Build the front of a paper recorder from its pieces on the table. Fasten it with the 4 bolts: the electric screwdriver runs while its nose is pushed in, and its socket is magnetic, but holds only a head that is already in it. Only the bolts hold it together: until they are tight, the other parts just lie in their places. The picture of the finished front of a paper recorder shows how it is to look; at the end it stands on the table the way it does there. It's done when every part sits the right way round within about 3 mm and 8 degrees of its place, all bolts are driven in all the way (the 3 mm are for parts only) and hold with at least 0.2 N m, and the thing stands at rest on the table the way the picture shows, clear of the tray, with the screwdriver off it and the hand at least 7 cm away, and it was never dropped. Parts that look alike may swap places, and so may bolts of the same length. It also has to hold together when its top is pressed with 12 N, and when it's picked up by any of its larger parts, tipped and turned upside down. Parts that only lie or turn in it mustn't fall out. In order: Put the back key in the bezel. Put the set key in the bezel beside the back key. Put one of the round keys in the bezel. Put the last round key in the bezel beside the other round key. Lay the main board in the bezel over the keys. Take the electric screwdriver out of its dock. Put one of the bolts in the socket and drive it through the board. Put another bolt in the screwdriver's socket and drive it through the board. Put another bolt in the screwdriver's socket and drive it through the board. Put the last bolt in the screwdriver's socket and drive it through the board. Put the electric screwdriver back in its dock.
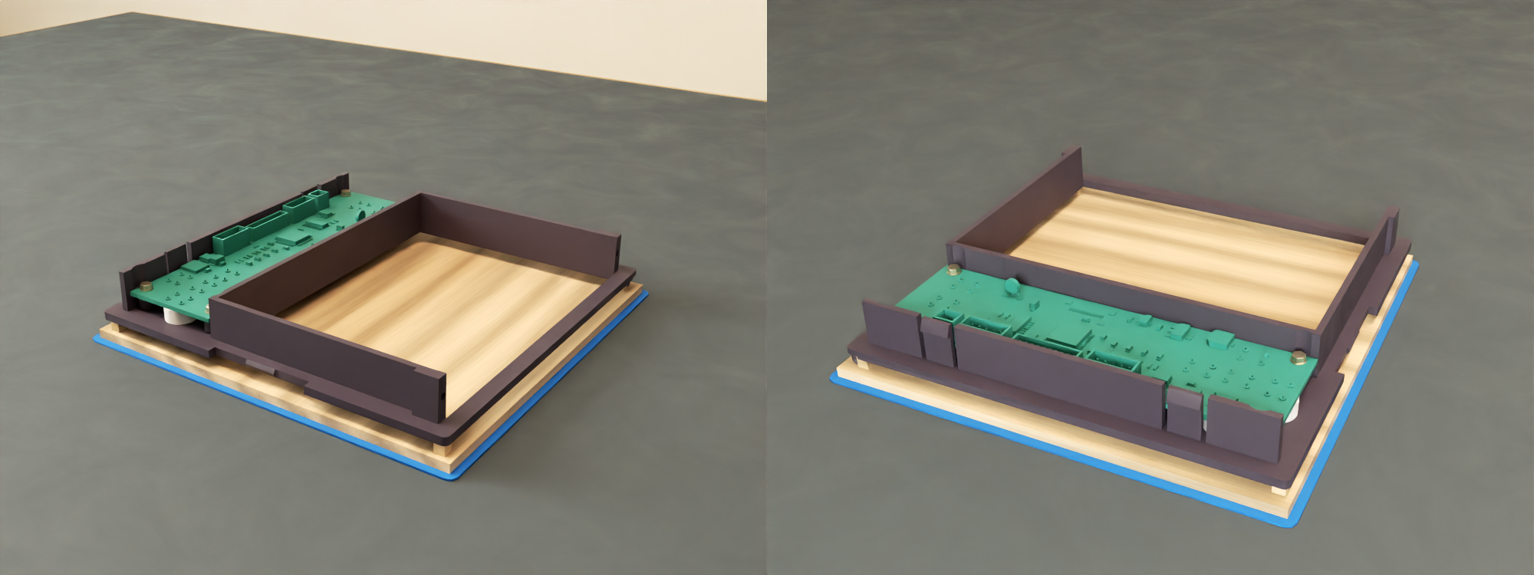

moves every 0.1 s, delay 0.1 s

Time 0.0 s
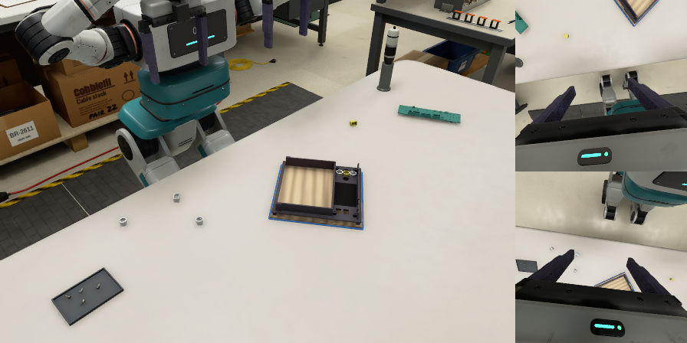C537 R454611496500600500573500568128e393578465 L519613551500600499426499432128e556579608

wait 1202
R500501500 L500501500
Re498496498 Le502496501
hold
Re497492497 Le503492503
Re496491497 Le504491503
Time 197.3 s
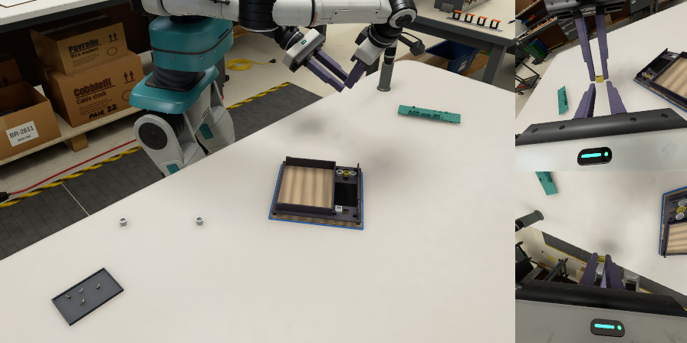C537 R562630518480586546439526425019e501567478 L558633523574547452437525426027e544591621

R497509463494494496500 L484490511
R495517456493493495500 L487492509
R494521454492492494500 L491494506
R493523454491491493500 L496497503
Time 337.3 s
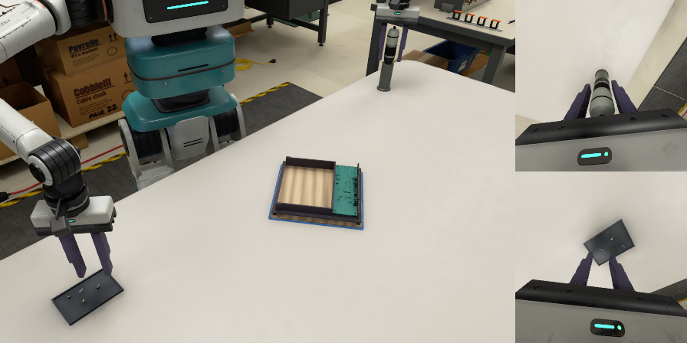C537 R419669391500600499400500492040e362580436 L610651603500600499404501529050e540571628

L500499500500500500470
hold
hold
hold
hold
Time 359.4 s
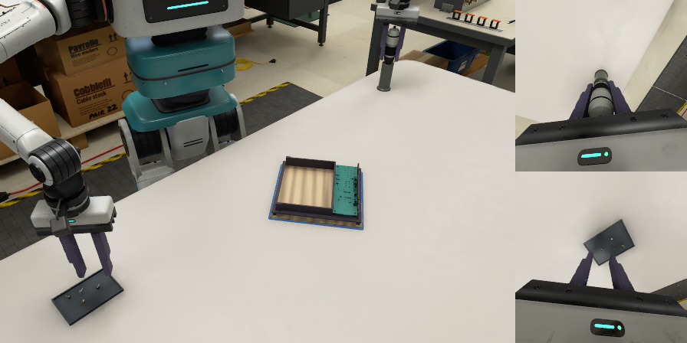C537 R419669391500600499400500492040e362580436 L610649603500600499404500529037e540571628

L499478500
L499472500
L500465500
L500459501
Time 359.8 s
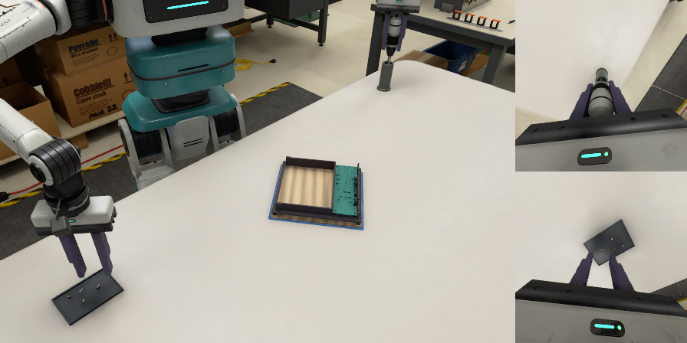C537 R419669391500600499400500492040e362580436 L610639603500600499404501529037e539569629

L499456501
L496459494500499500500
L491464485500496500500e500495499
L483476474500492500500
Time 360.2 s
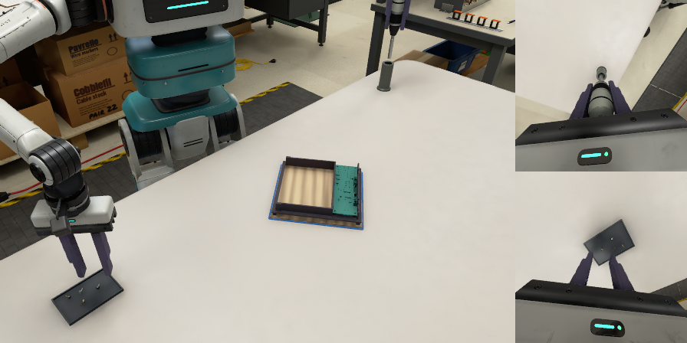C537 R419669391500600499400500492040e362580436 L609621602501600499404501528037e538564629

L476490464500489500500
L472499459500488501500
L471501458499487501500
L470501459499487501500
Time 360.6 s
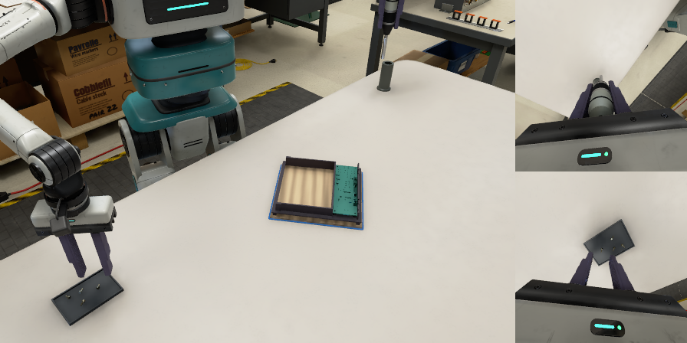C537 R419669391500600499400500492040e362581436 L598618586501600499401501512037e537563629

L468501459499487501500e504501498
L468501458500487500500
L469501457500487500500
L470501457499487501500
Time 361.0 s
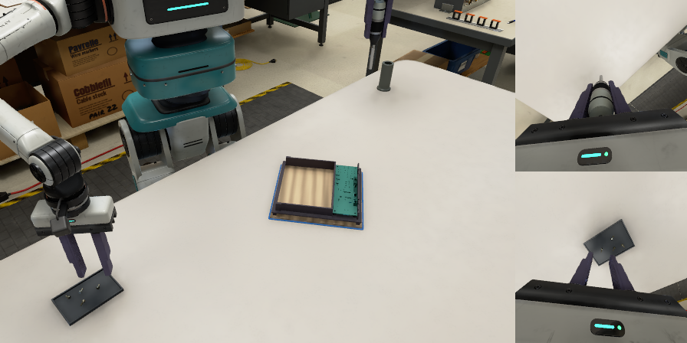C537 R419669391500600499400500492040e362581436 L583618566501600500401501489037e540562627

L470501458499487501500e521502488
L470501459499487501500
L471501458499487501500
L470501457499487501500
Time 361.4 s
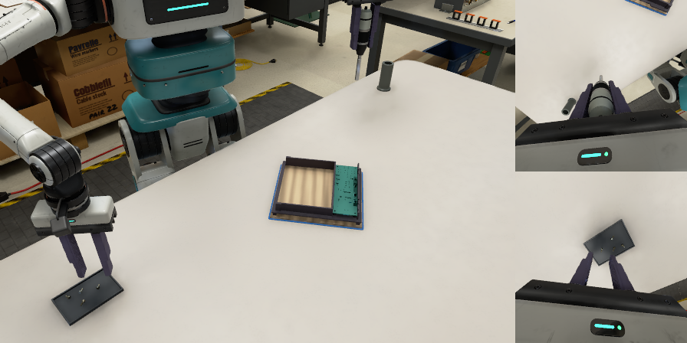C537 R419669391500600499400500492040e362581436 L571619550501600500404501472037e547562623

L470501457499487500500
L470501457499487500500
L470502456499487501500
L471501457499487501500
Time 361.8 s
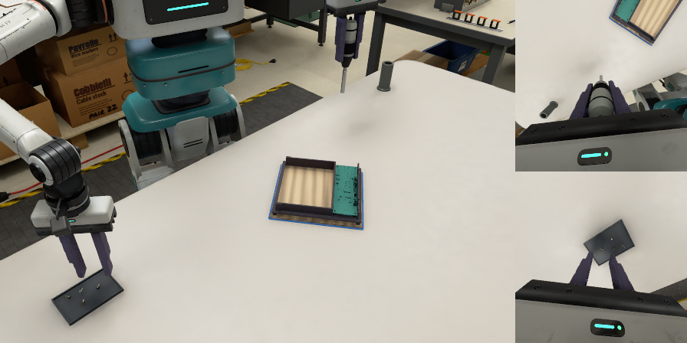C537 R419669391500600499400500492040e362581436 L558620532501600500411501454037e563564609

L471500458500487501500e533520439
L473499461500487501500
L476500464499488500500e517514445
L481501472499491500500
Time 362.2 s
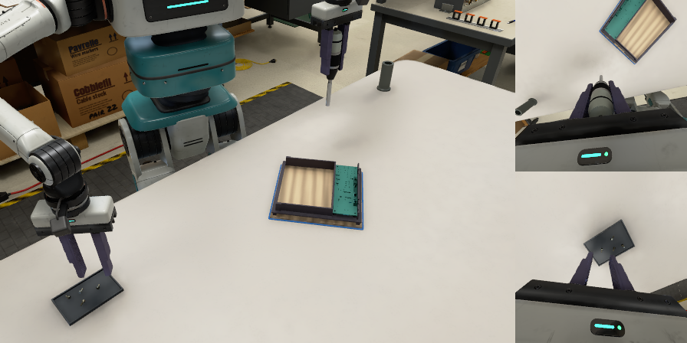C537 R419669391500600499400500492040e362580436 L546620514500600500422500438037e577573582

L486499481499494500500
L492499490
L497499496500499500500
hold
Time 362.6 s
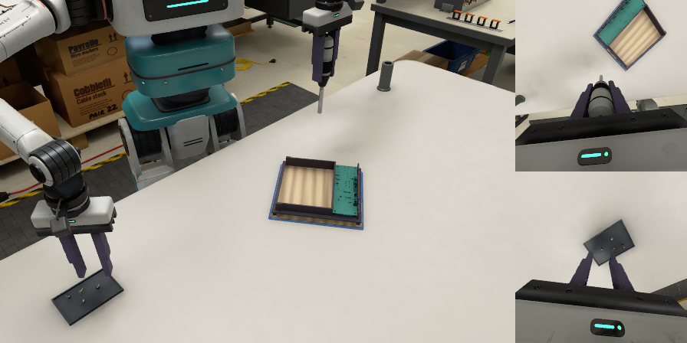C537 R419669391500600499400500492040e362580436 L541621507500600500427500432037e580577568

hold
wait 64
R500502500500499500470
R500508500
R500514500
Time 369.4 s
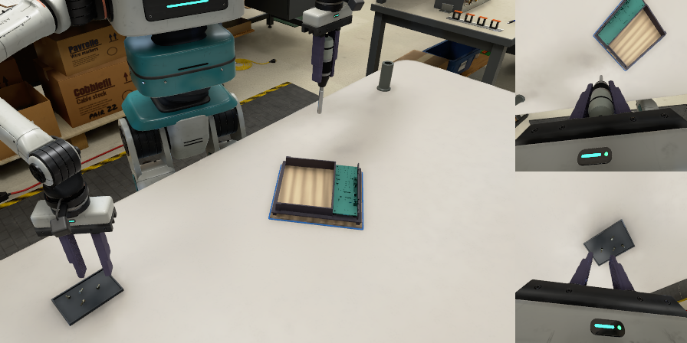C537 R419670391500600499400500491039e362580436 L541621507500600500427500432037e580577567

R501515500
R500512500
R500509500
R500507501
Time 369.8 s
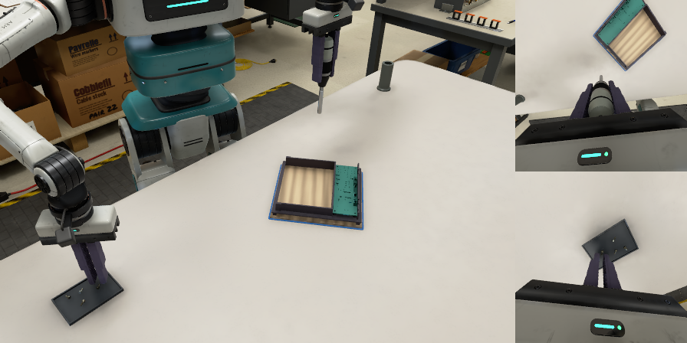C537 R419675391500600500400500491010e364582436 L541621507500600500427500432037e580577567

hold
hold
hold
hold
hold
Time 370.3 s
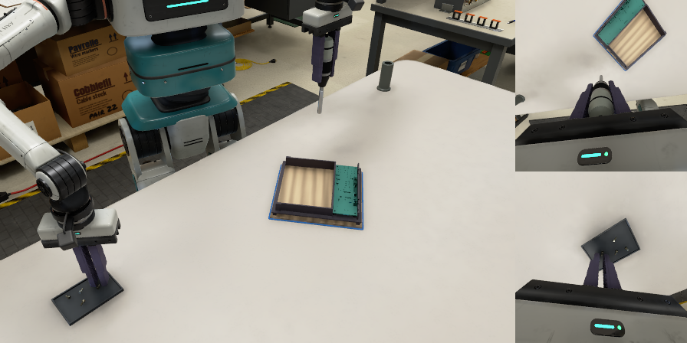C537 R419677392500600499400500491010e364583436 L541621507500600500427500432037e580577567

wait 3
R500500499
R500501499500500500490
R500501499
hold
hold
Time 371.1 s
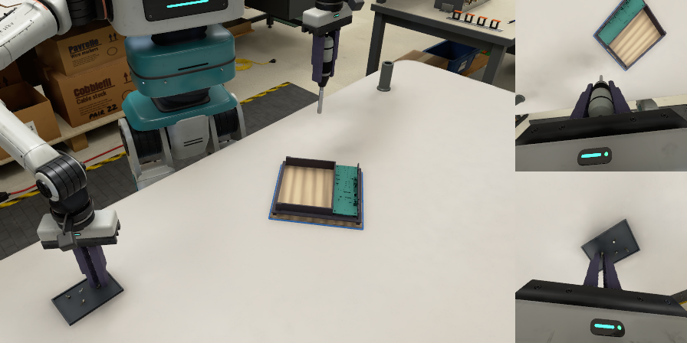C537 R419677391500600499400500491010e364583436 L541621507500600500427500432037e580577567

hold
hold
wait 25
R500499500
R500492500
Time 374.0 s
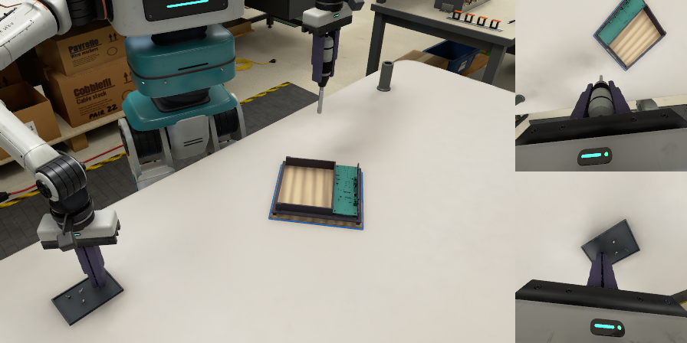C537 R419677391500600499400500491002e364583436 L541621507500600500427500432037e580577567

R500484500
R508480507501496497500
R518481517502491494500
R529487526503486491500
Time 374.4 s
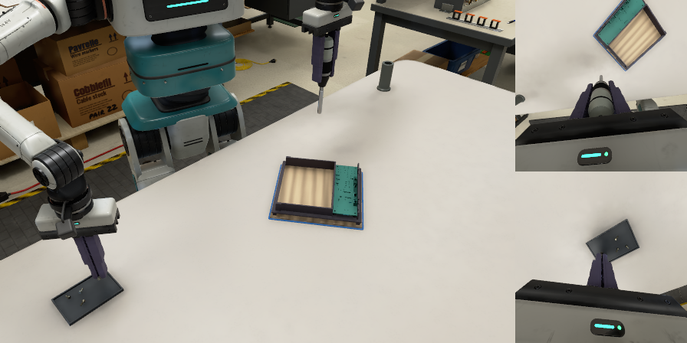C537 R421670393503600500401503487002e362581436 L541621507500600500427500432037e580577567

R537495533504482489500
R540499537504481487500
R540499538504481486500
R538499538505481486500
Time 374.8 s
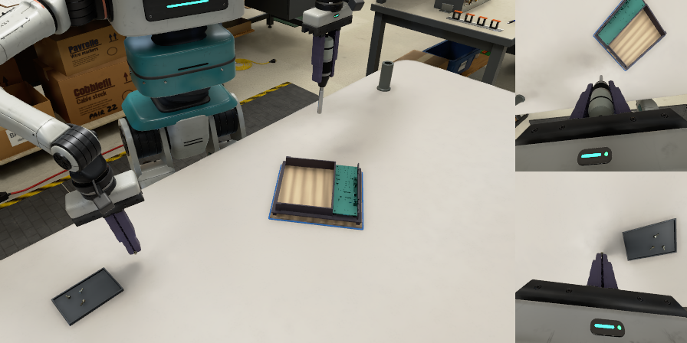C537 R440668410521597509412523459002e361583437 L541621507500600500427500432037e580577567

R538498537505480487500
R538498537503481486500
R538498539502482486500
R538497538501482485500e508509498
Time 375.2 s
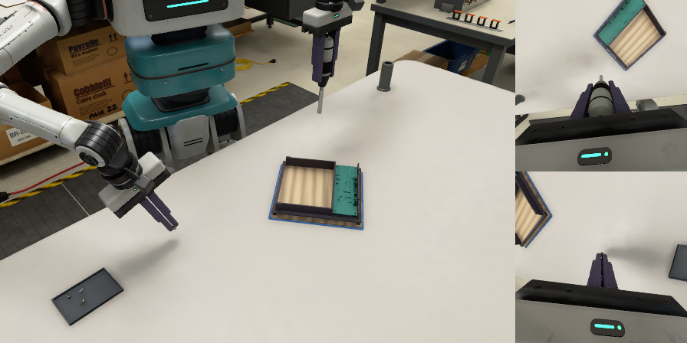C537 R457667426536591522434541438002e364587436 L541621507500600500427500432037e580577567

R538498537501483484500
R538498537500484483500
R537496538498484482500
R537496538497485482500
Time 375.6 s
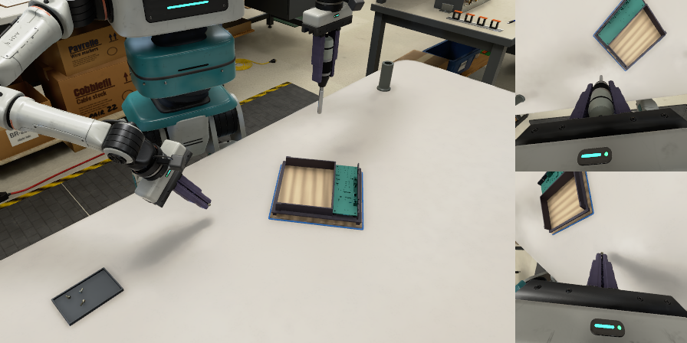C537 R472666440548582531459553425002e368591436 L541621507500600500427500432037e580577567

R538496537497485481500
R538497537498485481500
R537498537497486482500
R537497537496487481500
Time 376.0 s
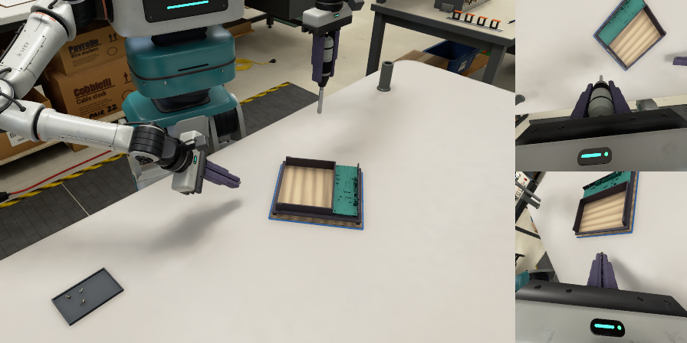C537 R489665457561568541493556417002e373600437 L541621507500600500427500432037e580577567

R536495537496487481500e520523506
R536496537495489480500 Le500496503
R536497536494490479500e520527512
R536497536493492479500 Le500498502
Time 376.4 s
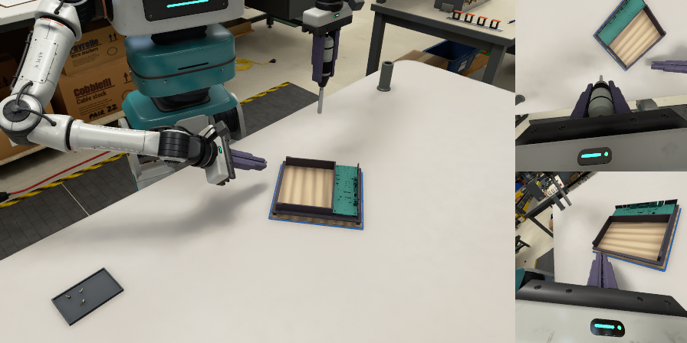C537 R507662475571550549528544415002e385613442 L541621507500600500427500432037e580577567

R536497536493492479500e522534520
R537495536493493478500 Le500496502
R536498536493493479500e525536529
R535495535492493479500 Le500496503
